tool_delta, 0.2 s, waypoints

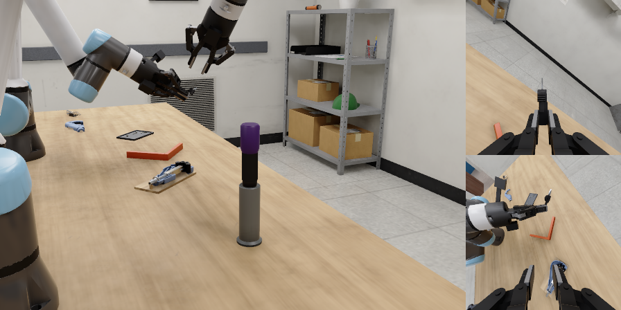R -84 108 1188, -43 82 38, 89 45 3, 28. L -159 216 1370, 79 55 28, 59 -53 -61, 13. Camera 1163, 0 29 96, 100 0 0

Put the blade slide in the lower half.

R499499499500500500500 L471542488493506489488
